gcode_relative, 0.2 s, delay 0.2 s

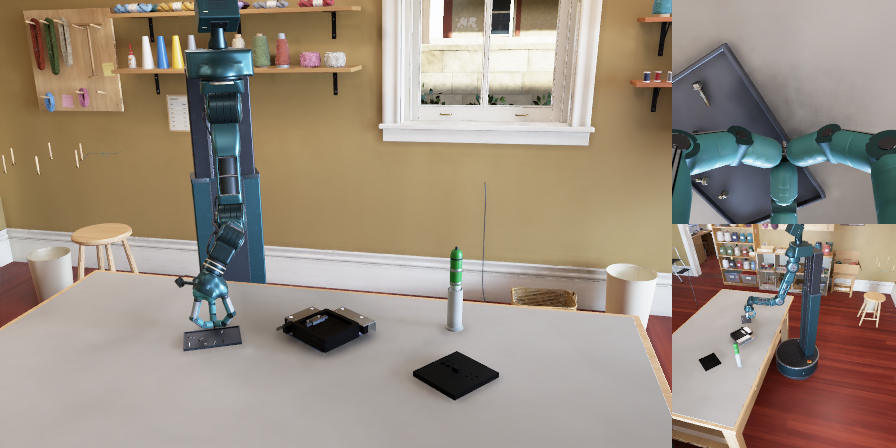R 497 -107 775, 0 0 -100, -47 88 0, 6, tips 0 -11 136, 10 6 137, -10 6 136. Base. Camera 2071 -161 1548, -92 24 -30, 26 97 -3

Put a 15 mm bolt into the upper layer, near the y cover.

G91 G1 X0.2 Y0.0 Z-1.4 A0.0 B0.0 C0.0 S7.1
M100 (thumb) 0.0 -1.7 0.9
